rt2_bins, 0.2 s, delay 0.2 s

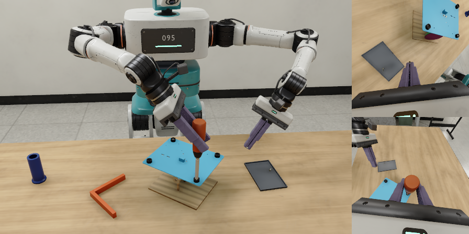R 638 59 1009, 17 62 -77, 96 -26 0, 37. L 445 257 857, 0 -47 -88, -41 -81 43, 2. Base. Camera 1355 -82 1503, -86 8 -50, 9 100 0

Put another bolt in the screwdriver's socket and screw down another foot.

0 128 128 128 128 128 128 200 122 122 143 95 86 93 255 128 128 128
